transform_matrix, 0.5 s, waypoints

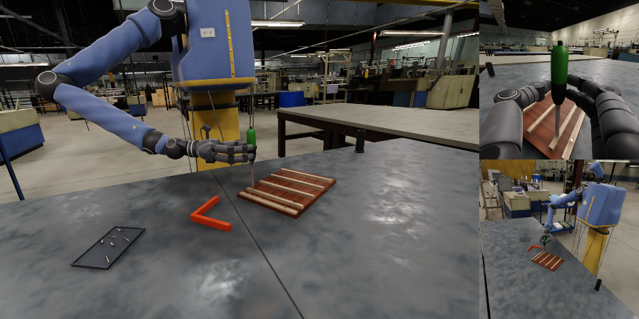R 666 -55 168, 49 87 -2, 87 -49 -3, 23, tips 0 -24 176, 15 21 178, -15 22 177. Base. Camera 1343 -292 374, -91 27 -31, 30 95 -6
matrix: 0.038 0.871 0.490 0.666 -0.003 -0.491 0.871 -0.055 0.999 -0.035 -0.016 0.168; gripper: 0.023; thumb: 0.000 -0.024 0.176; index: 0.015 0.021 0.178; middle: -0.015 0.022 0.177
base: 0.000 0.000 0.000

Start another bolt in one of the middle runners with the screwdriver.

matrix: 0.037 0.871 0.490 0.665 -0.004 -0.491 0.871 -0.055 0.999 -0.034 -0.015 0.174; gripper: 0.008; thumb: 0.000 0.000 0.167; index: 0.015 0.001 0.169; middle: -0.015 0.005 0.171
